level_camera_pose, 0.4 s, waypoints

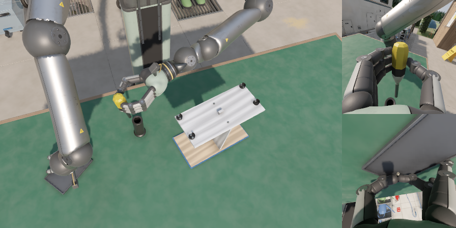R -343 864 299, -26 89 37, -92 -11 -38, 0, tips 0 -11 129, 23 93 137, 0 5 131, -23 79 145. L -129 606 383, -80 14 -58, -60 -14 79, 26, tips 0 24 144, 23 -20 146, 0 -20 146, -23 -20 147. Base. Camera 1634, 2 87 49, 100 -2 0
R414716325474589537408489462000t500500500i500500500m500500500r500500500 L468651346420514442440486579026t500500500i500500500m500500500r500500500 B500500500

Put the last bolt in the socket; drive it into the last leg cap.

R416716324475589537409491460021t500489500i500506496m500514500r500514492 L468651345420514442440486579011t500477491i500513496m500514495r500516494 B500500501
